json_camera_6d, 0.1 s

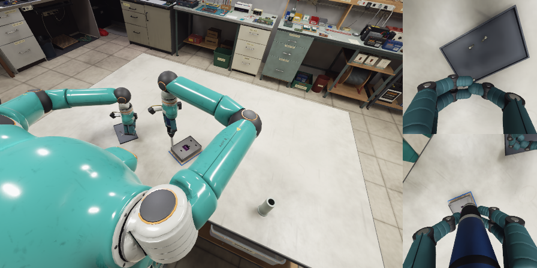R -134 -29 795, -9 64 77, -38 -73 56, 27, tips 0 -23 145, 12 21 145, -12 21 146. L -363 -11 958, -8 67 74, -1 -74 67, 0, tips 0 6 128, 12 -4 130, -12 -4 130. Base. Camera 1530, 8 -66 -74
{"right": {"position": [-0.134, -0.029, 0.795], "rotation": [-0.921, 0.238, -0.309, -0.378, -0.734, 0.564], "gripper": 0.027, "thumb": [0.000, -0.023, 0.145], "index": [0.012, 0.021, 0.145], "middle": [-0.012, 0.021, 0.146]}, "left": {"position": [-0.363, -0.011, 0.958], "rotation": [-0.996, -0.051, -0.068, -0.007, -0.744, 0.668], "gripper": 0.000, "thumb": [0.000, 0.006, 0.128], "index": [0.012, -0.004, 0.130], "middle": [-0.012, -0.004, 0.130]}, "base": [0.000, 0.000, 0.000]}

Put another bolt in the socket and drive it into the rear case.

{"right": {"position": [-0.134, -0.029, 0.795], "rotation": [-0.921, 0.237, -0.309, -0.378, -0.735, 0.563], "gripper": 0.012, "thumb": [0.000, 0.008, 0.130], "index": [0.012, -0.003, 0.135], "middle": [-0.012, -0.003, 0.136]}, "left": {"position": [-0.363, -0.013, 0.956], "rotation": [-0.996, -0.051, -0.068, -0.007, -0.745, 0.667], "gripper": 0.000, "thumb": [0.000, 0.004, 0.127], "index": [0.012, -0.002, 0.130], "middle": [-0.012, -0.004, 0.129]}, "base": [0.000, 0.000, 0.000]}
